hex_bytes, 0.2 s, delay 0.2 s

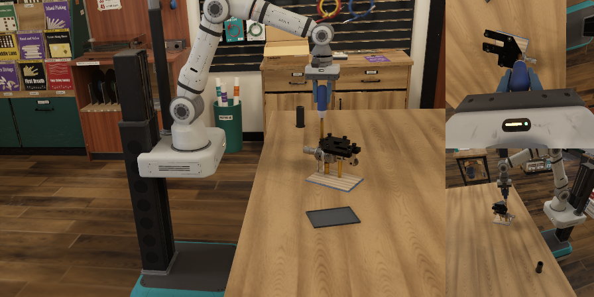R 319 451 1514, 0 100 -2, -93 0 37, 34. Base. Camera 758, -3 38 93, 100 7 0

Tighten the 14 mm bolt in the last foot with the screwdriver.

7FF802822800800800FED800800800
